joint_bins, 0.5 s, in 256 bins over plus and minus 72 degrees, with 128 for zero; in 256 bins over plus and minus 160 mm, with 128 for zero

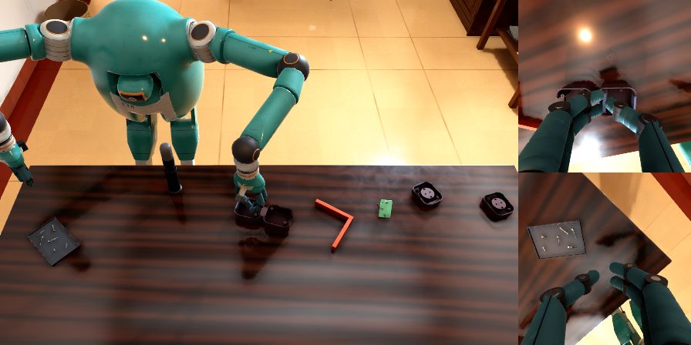R joints 107 85 -85 112 -80 79 7, 465 -290 914, 0 0 -100, -73 -68 -1, 14, tips 0 -16 145, 12 15 146, -12 15 147. L joints 94 83 -78 94 -88 79 -80, 527 380 867, 4 6 -100, -40 -91 -7, 0, tips 0 9 146, 12 -8 146, -12 -8 147. Torso joints 421. Base. Camera 1280 390 1935, -64 1 -77, 1 100 1

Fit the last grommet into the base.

127 128 128 128 128 128 128 28 128 128 128 128 128 128 128 128 128 118 134 126 104 135 120 103 0 128 128 128 128 128 128 128 128 128 129 128 128 128
